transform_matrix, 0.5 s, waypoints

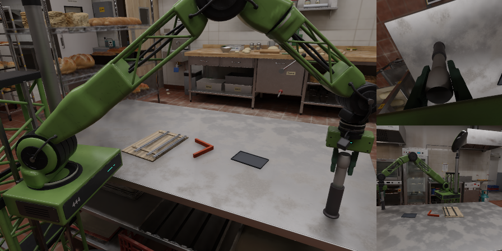R 970 179 161, 0 -1 -100, -98 20 0, 34. Base. Camera 699 -580 601, -25 89 -38, 97 26 -3
matrix: -0.201 -0.980 -0.003 0.970 -0.979 0.201 -0.009 0.179 0.010 0.001 -1.000 0.161; gripper: 0.034
base: 0.000 0.000 0.000

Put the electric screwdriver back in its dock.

matrix: -0.201 -0.980 -0.003 0.971 -0.980 0.201 -0.008 0.179 0.008 0.002 -1.000 0.168; gripper: 0.052
